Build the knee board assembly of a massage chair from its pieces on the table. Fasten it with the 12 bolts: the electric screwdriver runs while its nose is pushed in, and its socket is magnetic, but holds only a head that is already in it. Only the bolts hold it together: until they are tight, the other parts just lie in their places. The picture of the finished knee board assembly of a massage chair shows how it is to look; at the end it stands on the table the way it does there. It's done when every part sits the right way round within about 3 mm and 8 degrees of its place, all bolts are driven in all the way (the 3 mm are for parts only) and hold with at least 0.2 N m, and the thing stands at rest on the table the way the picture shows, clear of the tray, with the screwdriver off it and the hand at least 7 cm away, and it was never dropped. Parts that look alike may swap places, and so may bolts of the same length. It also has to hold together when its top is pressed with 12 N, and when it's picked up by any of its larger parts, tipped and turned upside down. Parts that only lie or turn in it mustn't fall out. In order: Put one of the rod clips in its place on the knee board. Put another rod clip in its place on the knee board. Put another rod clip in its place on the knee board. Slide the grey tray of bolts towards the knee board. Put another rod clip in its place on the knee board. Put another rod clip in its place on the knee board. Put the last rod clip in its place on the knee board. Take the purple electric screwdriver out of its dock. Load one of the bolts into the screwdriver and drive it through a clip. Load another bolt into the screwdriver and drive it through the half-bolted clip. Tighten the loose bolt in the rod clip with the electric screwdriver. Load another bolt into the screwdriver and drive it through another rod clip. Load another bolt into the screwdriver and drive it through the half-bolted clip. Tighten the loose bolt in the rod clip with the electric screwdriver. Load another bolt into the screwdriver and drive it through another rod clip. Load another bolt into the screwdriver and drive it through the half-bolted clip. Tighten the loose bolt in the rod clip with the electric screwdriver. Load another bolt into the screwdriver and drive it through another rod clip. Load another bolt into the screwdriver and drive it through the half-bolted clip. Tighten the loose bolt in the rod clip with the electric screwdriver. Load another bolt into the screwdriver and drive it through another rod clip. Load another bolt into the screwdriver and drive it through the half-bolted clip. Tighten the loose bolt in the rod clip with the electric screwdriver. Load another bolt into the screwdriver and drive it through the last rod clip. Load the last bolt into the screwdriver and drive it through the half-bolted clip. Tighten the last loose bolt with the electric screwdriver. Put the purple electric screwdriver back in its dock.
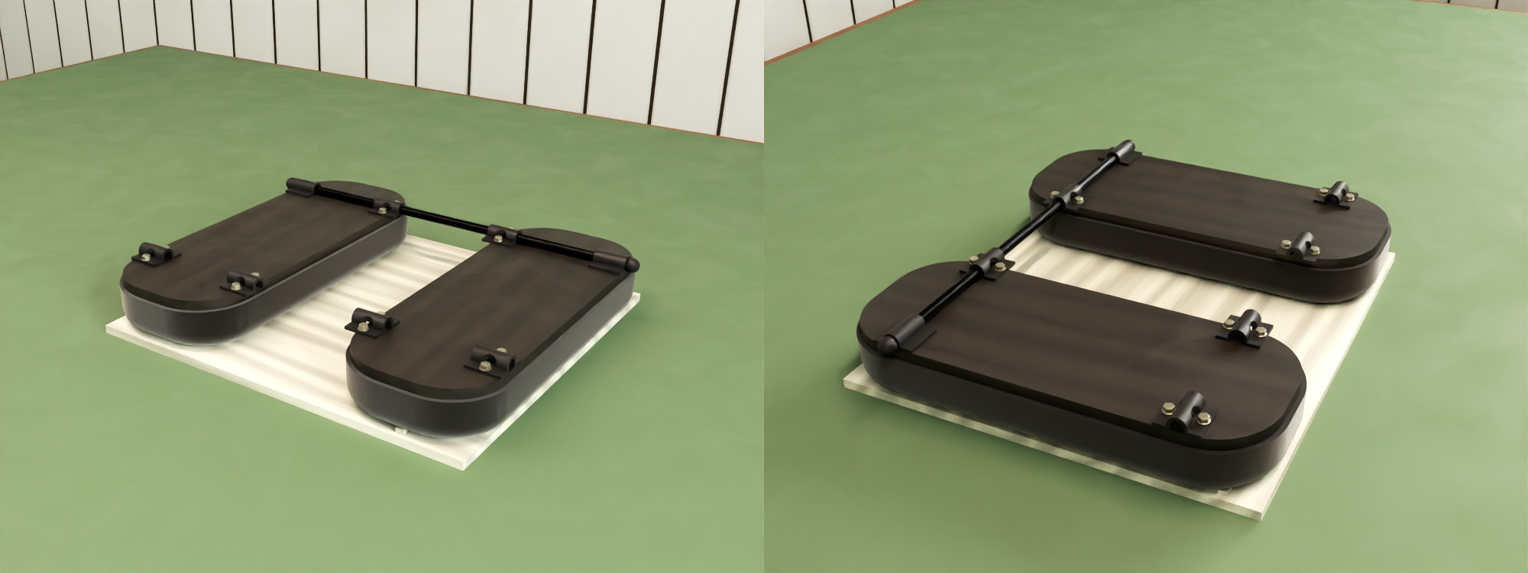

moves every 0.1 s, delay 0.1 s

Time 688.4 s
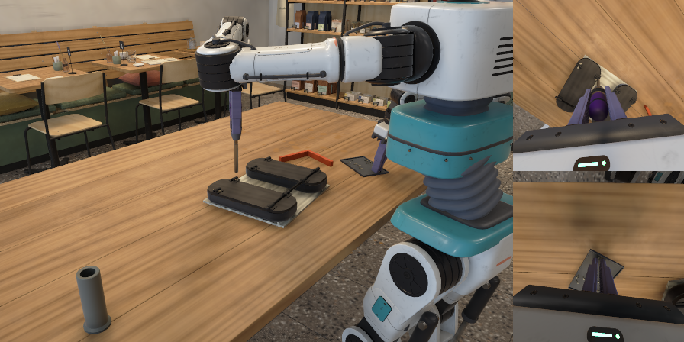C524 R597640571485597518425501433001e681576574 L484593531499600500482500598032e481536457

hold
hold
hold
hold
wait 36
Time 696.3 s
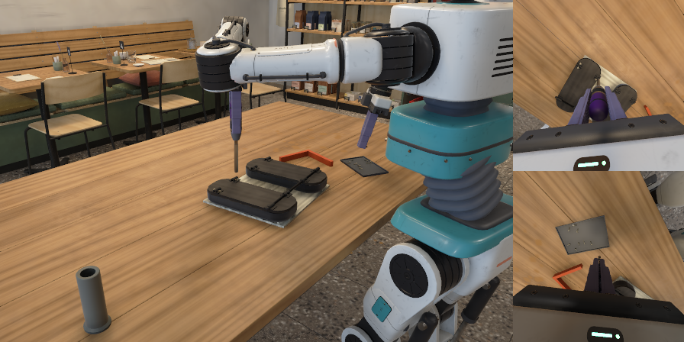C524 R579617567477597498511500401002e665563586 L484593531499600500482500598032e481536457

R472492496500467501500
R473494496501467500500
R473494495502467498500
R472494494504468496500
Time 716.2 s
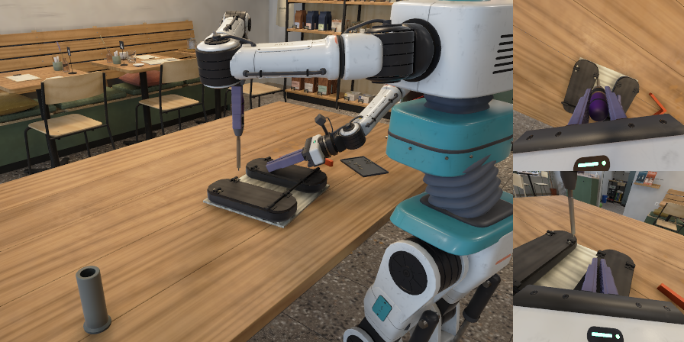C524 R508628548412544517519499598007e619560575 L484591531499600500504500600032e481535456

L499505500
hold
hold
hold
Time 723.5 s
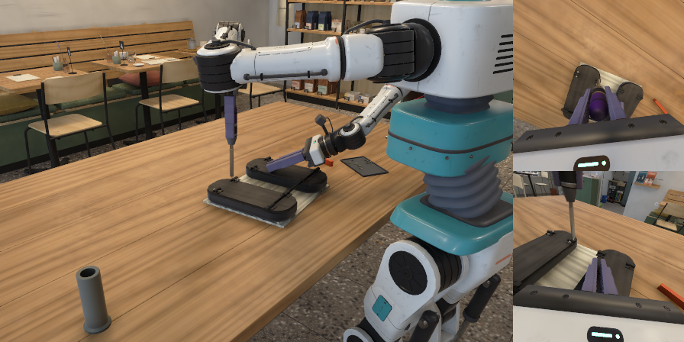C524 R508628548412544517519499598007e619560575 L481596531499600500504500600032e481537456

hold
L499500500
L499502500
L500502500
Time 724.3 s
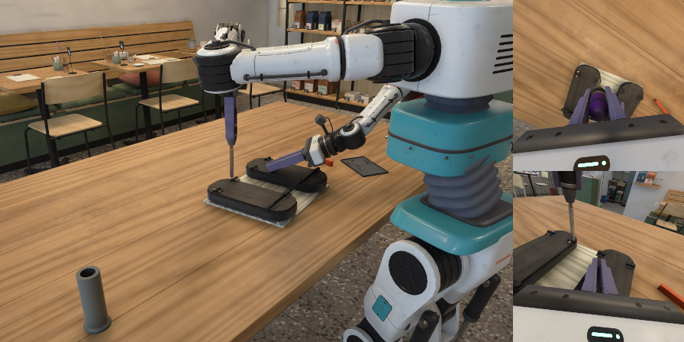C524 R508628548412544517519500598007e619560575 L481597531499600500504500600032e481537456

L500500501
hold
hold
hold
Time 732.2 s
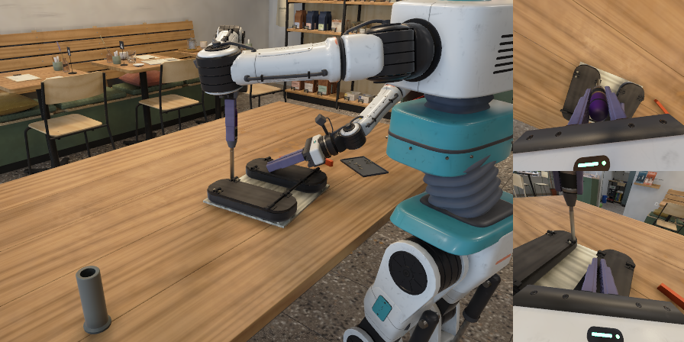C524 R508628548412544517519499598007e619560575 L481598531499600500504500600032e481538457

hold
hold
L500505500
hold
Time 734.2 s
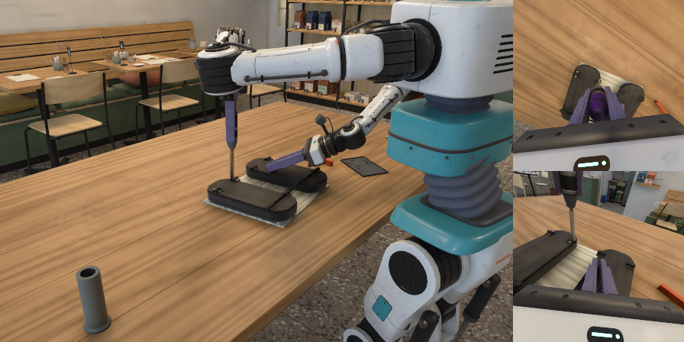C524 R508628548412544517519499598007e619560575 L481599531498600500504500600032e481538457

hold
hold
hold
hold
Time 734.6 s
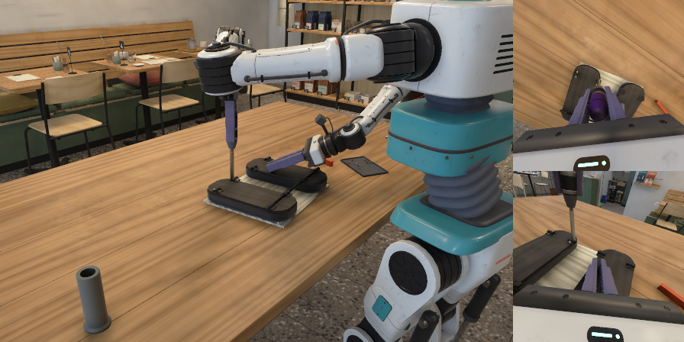C524 R508628548412544517519499598007e619560575 L481599531498600500504500600032e481538457

hold
hold
hold
hold
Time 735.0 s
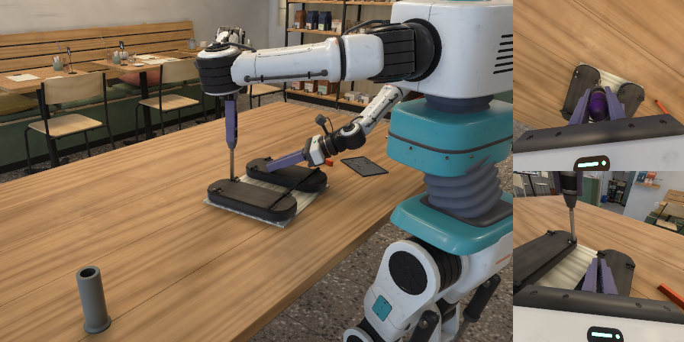C524 R508628548412544517519499598007e619560575 L481599531498600500504500600032e481538457

hold
hold
hold
hold
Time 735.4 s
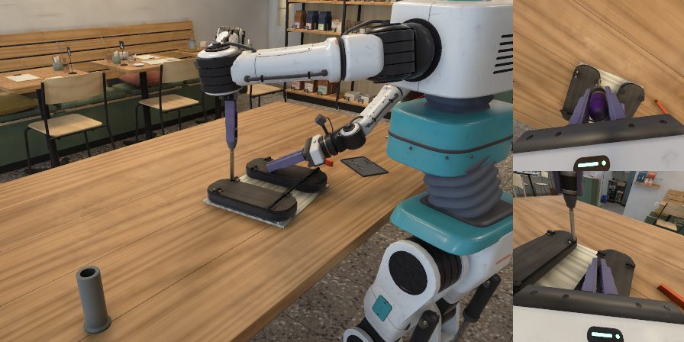C524 R508628548412544517519499598007e619560575 L481599531498600500504500600032e481538457

hold
hold
L500502500
L500495501
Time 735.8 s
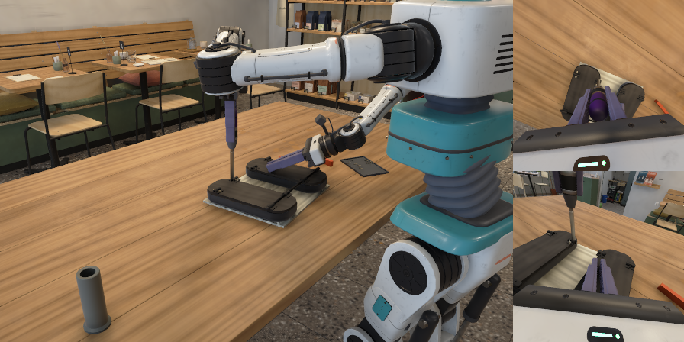C524 R508628548412544517519499598007e619560575 L481599531498600500504500600032e481538456

L502489500
L508485497
L514486495
L513491495
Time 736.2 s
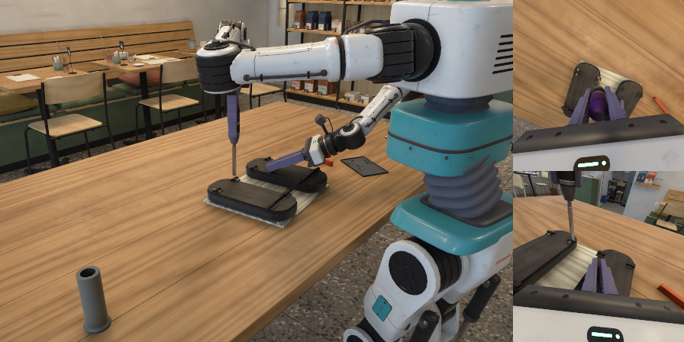C524 R508628548412544517519499598007e619560575 L484594530498600501504500600032e481536455

L508495496
L503498498
L501499500
hold
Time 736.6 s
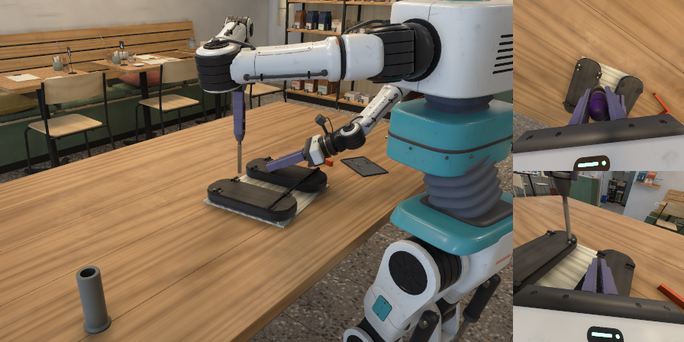C524 R508628548412544517519499598007e619560575 L486593529499600500504500600032e481536455

hold
hold
hold
hold
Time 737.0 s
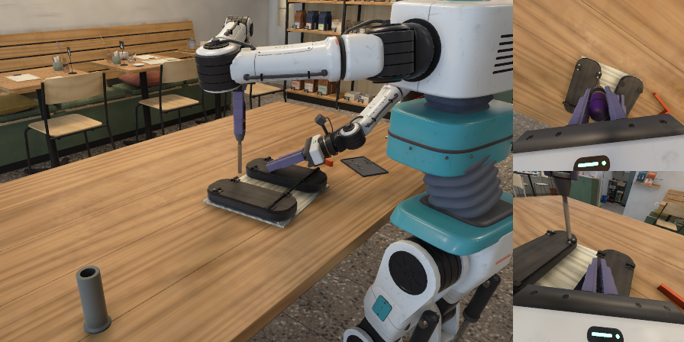C524 R508628548412544517519499598007e619560575 L487593529499600500504500600032e481536455

hold
hold
hold
hold
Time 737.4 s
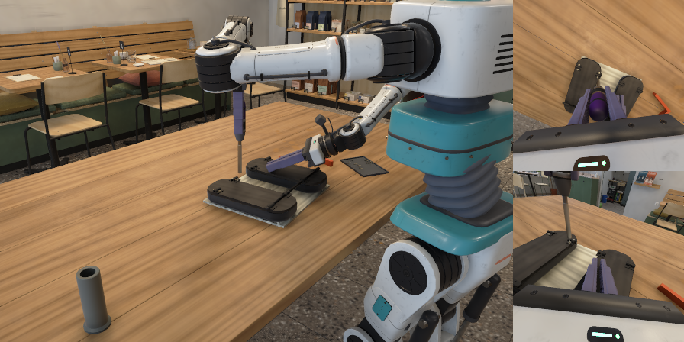C524 R508628548412544517519499598007e619560575 L487593529499600500504500600032e481536455

hold
hold
hold
hold
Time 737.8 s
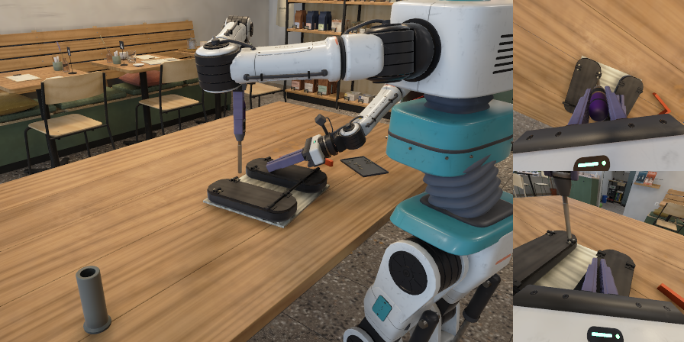C524 R508628548412544517519499598007e619560575 L487593529499600500504500600032e481536455

hold
hold
hold
hold
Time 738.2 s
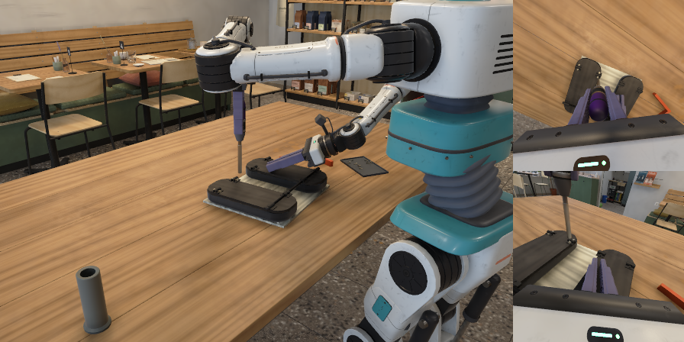C524 R508628548412544517519499598007e619560575 L487593529499600500504500600032e481536455

hold
hold
hold
hold
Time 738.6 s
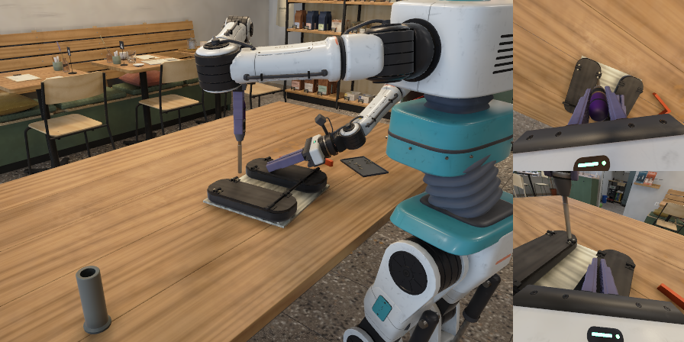C524 R508628548412544517519499598007e619560575 L487593529499600500504500600032e481536455

hold
hold
hold
hold
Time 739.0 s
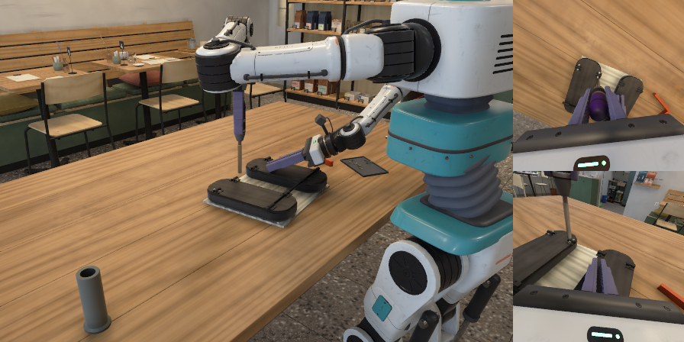C524 R508628548412544517519499598007e619560575 L487593529499600500504500600032e481536455

hold
hold
hold
hold
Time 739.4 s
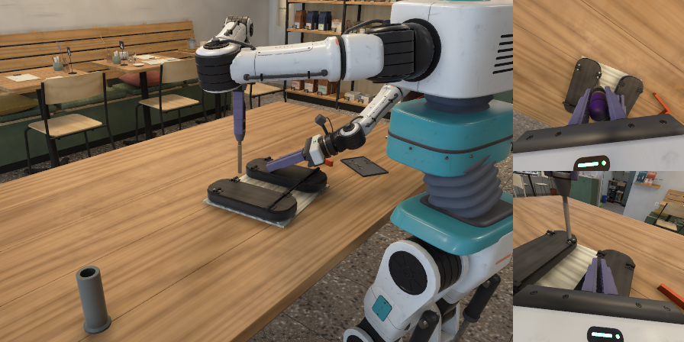C524 R508628548412544517519499598007e619560575 L487593529499600500504500600032e481536455

hold
hold
hold
hold
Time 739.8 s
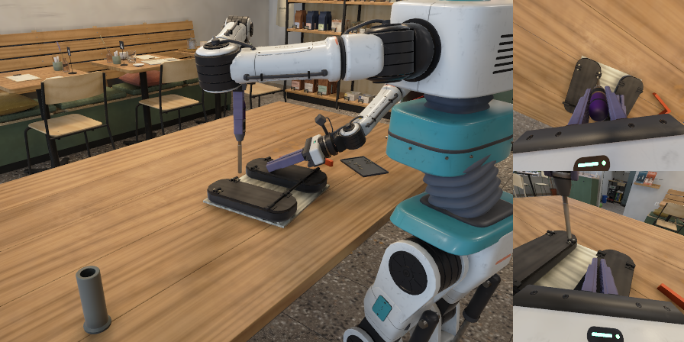C524 R508628548412544517519499598007e619560575 L487593529499600500504500600032e481536455

hold
hold
hold
hold
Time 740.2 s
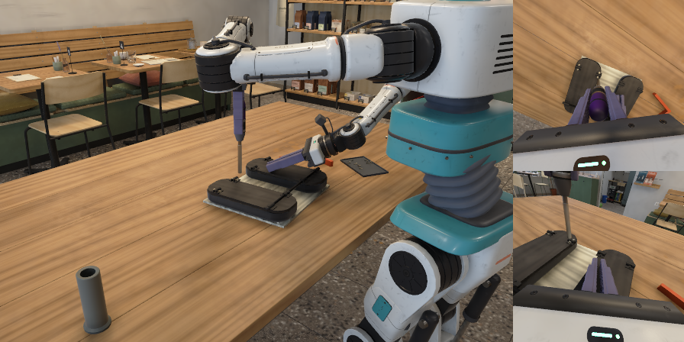C524 R508628548412544517519499598007e619560575 L487593529499600500504500600032e481536455

hold
hold
hold
hold
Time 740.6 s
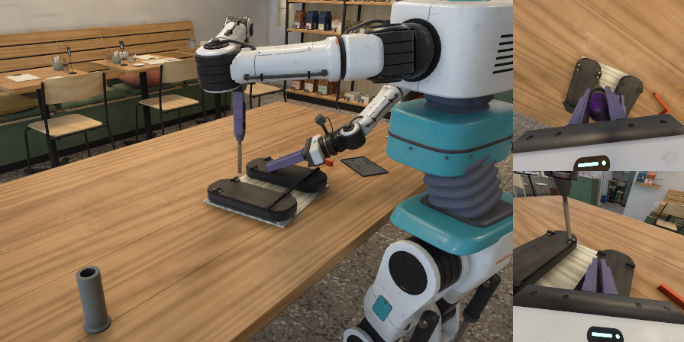C524 R508628548412544517519499598007e619560575 L487593529499600500504500600032e481536455

hold
hold
hold
hold
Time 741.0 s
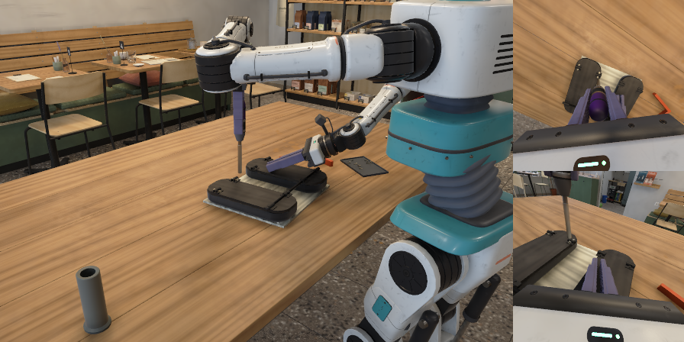C524 R508628548412544517519499598007e619560575 L487593529499600500504500600032e481536455

hold
hold
hold
hold
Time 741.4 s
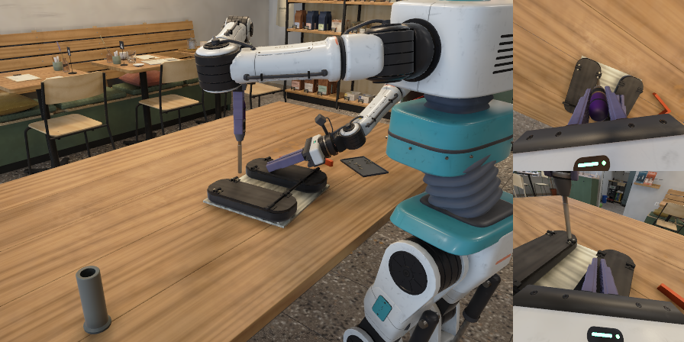C524 R508628548412544517519499598007e619560575 L487593529499600500504500600032e481536455

hold
L498501500500497500500
L496504499500494500500
L496506499500493500500
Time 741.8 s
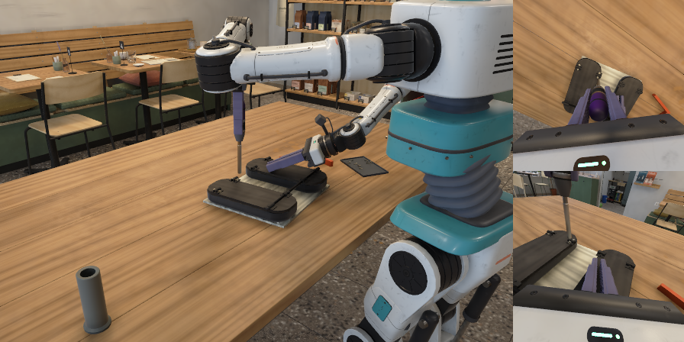C524 R508628548412544517519499598007e619560575 L486593529499600500501500600032e481536455

L497507499500494500500
L498506500
L499505500500499500500
L500504500
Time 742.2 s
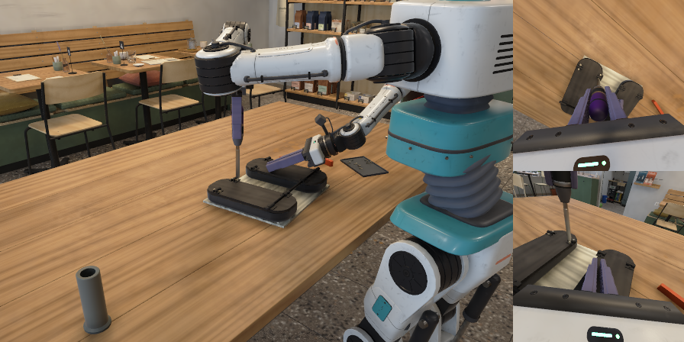C524 R508628548412544517519499598007e619560575 L485596528499600500495500600032e481537454

L500504500
L499502501
L498501501
L498501501
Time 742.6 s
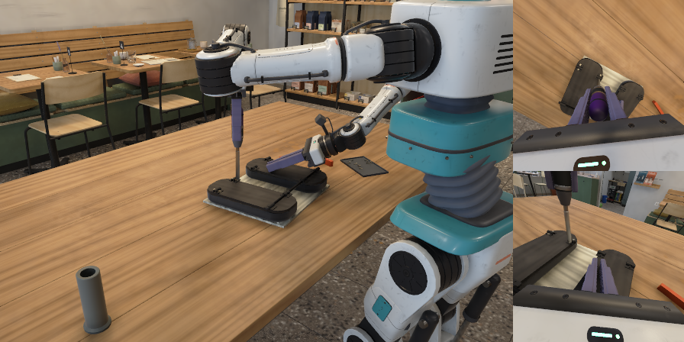C524 R508628548412544517519499598007e619560575 L485597528499600500494500600032e481538454

L497501501
L498501500500497500500
L499502499500493501500
L500502498500491501500
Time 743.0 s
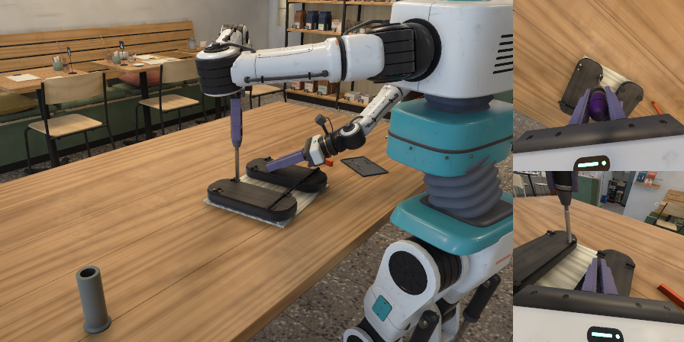C524 R508628548412544517519499598007e619560575 L485597528499600500490500599032e481538454

L500502498500490501500e499497498
hold
L500500501499504500500
L500500502499512500500
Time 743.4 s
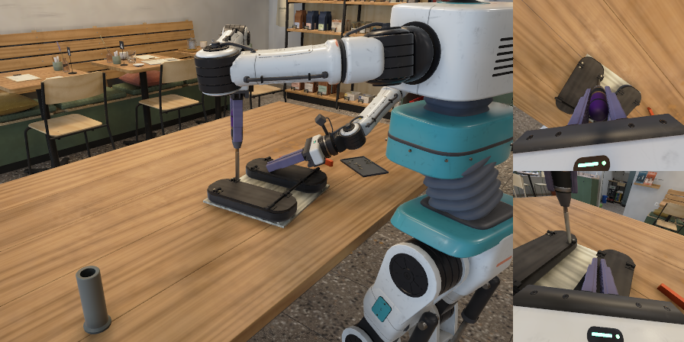C524 R508628548412544517519500598007e619560575 L485598528499600500484500599032e481537454

L501500503499516500500
L500500502500516500500
L500500500501514500500
L499500500501505500500
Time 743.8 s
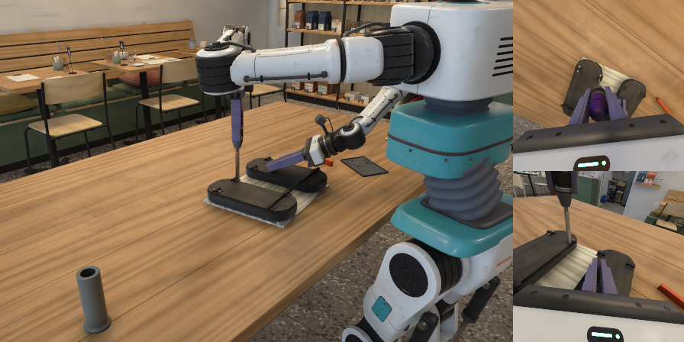C524 R508628548412544517519500598007e619560575 L485598529498600499504501600032e481537455

L499500500500493500500
L499500500500490500500
hold
L499500500500498500500
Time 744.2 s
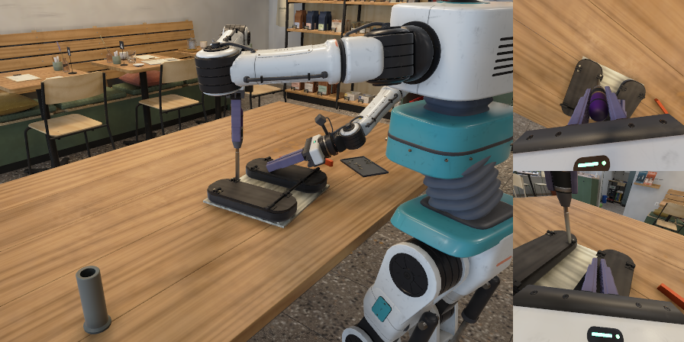C524 R508628548412544517519500598007e619560575 L485598528499600500498500600032e481537454

hold
L499500501500500500500
hold
L500500500
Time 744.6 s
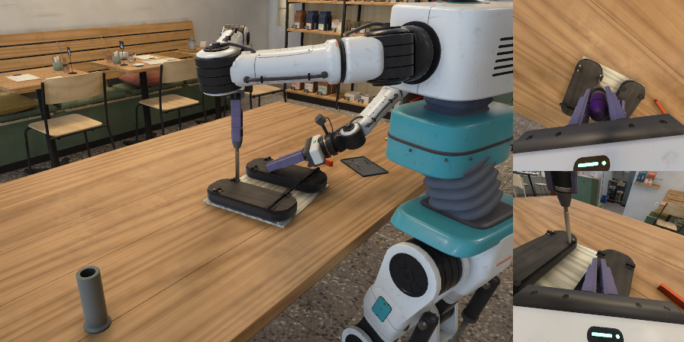C524 R508628548412544517519500598007e619560575 L485598528499600500498500600032e481538454

hold
hold
hold
hold
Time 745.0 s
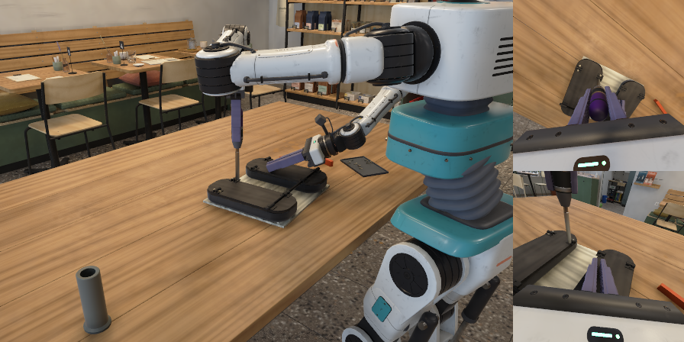C524 R508628548412544517519500598007e619560575 L485598528499600500498500600032e481538454

hold
hold
hold
hold
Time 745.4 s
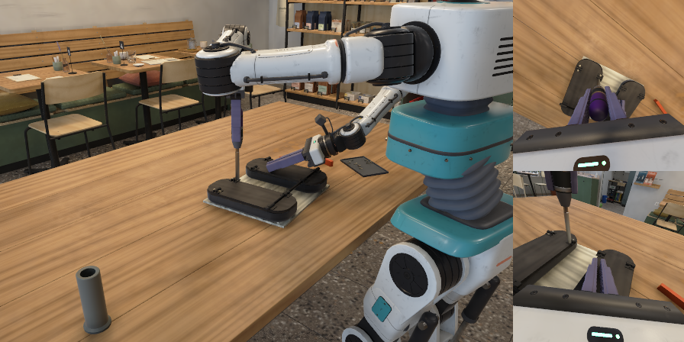C524 R508628548412544517519500598007e619560575 L485598528499600500498500600032e481538454

hold
hold
hold
L499501501
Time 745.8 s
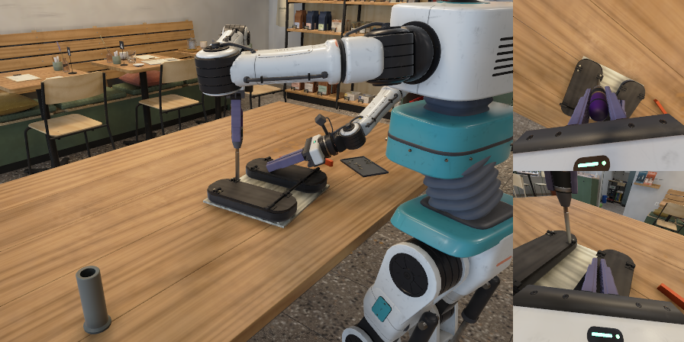C524 R508628548412544517519500598007e619560575 L485598528499600500498500600032e481538454

L499503501
L500504500
L500505500
hold
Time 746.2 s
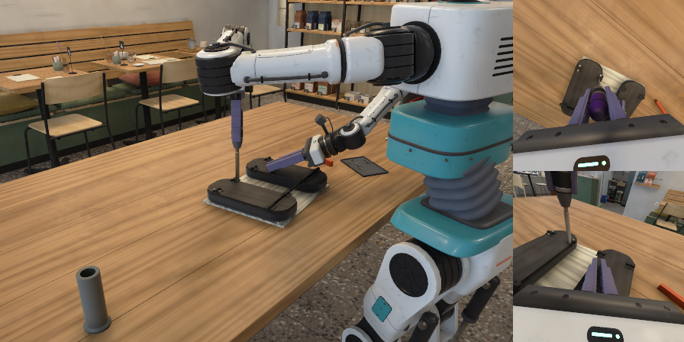C524 R508628548412544517519500598007e619560575 L485598528499600500498500600032e481538455

hold
L500504500
L500505500
hold
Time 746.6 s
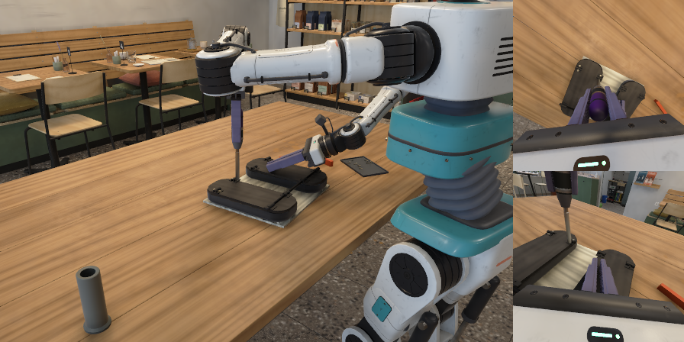C524 R508628548412544517519499598007e619560575 L485598528498600500498500600032e481538454

hold
hold
hold
hold
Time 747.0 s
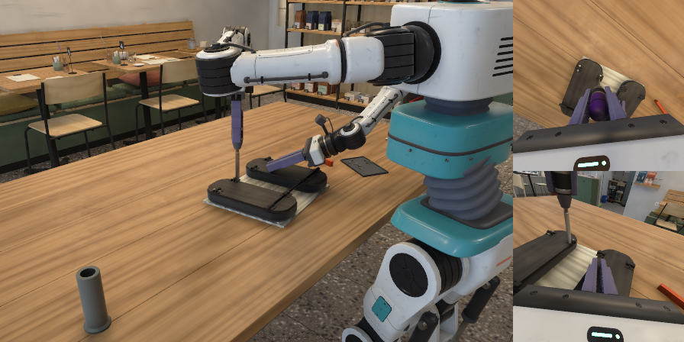C524 R508628548412544517519499598007e619560575 L485599528499600500498500600032e481538454

L500505500
hold
hold
hold
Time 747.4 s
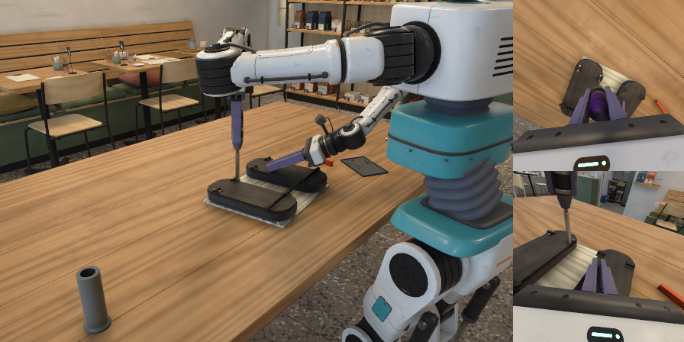C524 R508628548412544517519499598007e619560575 L485599528498600500498500600032e481538454

hold
hold
hold
hold
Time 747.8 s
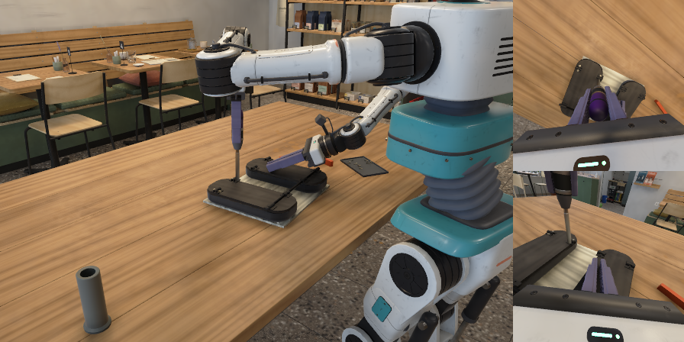C524 R508628548412544517519499598007e619560575 L485599528498600500498500600032e481538454

L500505500
hold
hold
hold
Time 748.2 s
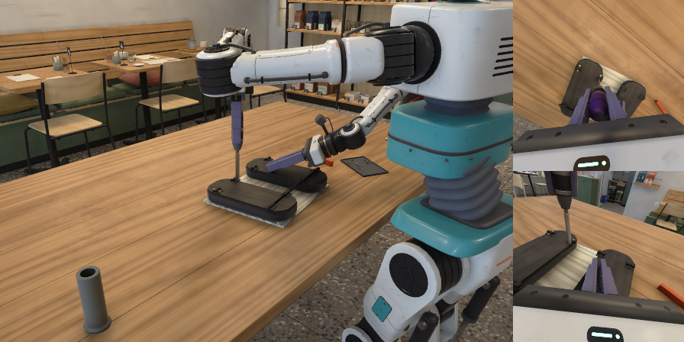C524 R508628548412544517519499598007e619560575 L485599528498600500498500600032e481538454

L500505501
hold
hold
hold
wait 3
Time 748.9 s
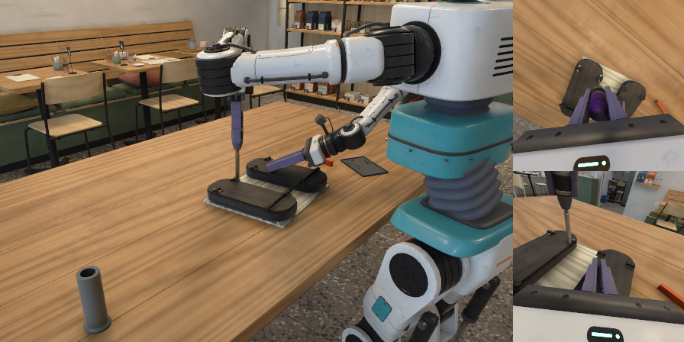C524 R508628548412544517519499598007e619560575 L485599528498600499498501600032e481538455

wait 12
L500504501
L499499500
L500493500
L501490501
L503485502
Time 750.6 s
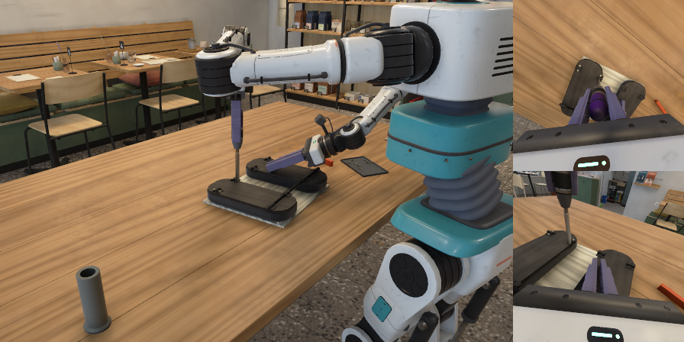C524 R508628548412544517519500598007e619560575 L485598528499600500498500600032e481538454

L504485501
L504492500
L502496500
hold
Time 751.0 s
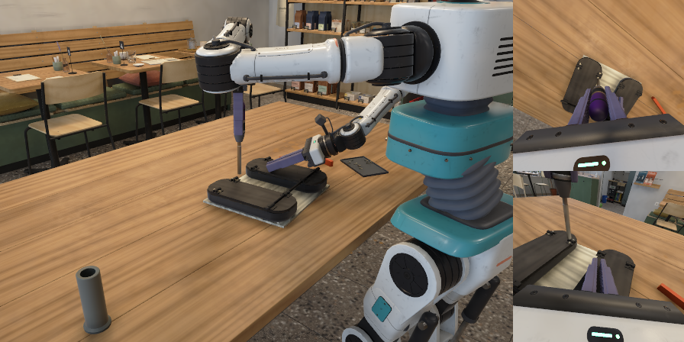C524 R508628548412544517519500598007e619560575 L486593529499600500498500600032e481536455

hold
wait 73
R501501501
R501493501
R504480502500502498500
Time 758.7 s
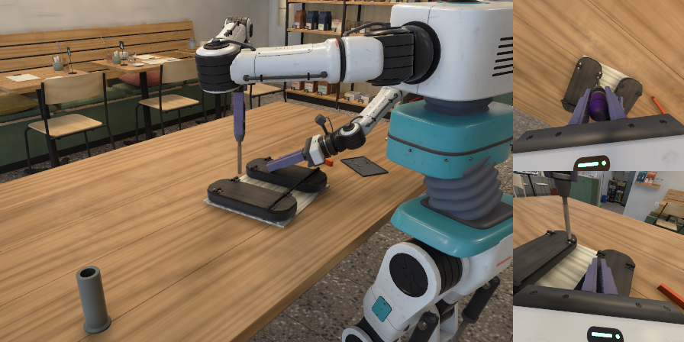C524 R508628548412545517519500598007e619559576 L486593529499600500498500600032e481536455

R509466504499506497500
R517464507498512494500
R524470512496519489500
R530478513494524486500
